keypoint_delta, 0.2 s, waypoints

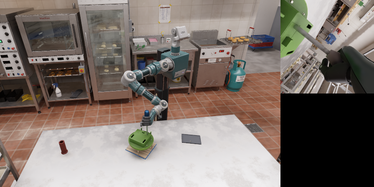R -29 835 1046, -98 12 -13, 14 16 -98, 0, tips 35 63 103, 20 36 69, 6 35 69, -9 31 65, -21 30 63. Base. Camera 1069, -1 50 87, 100 2 0

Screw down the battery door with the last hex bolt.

R502495499499498500499498500t499502499i501509486m500512490r498513489l500509485 B500500500
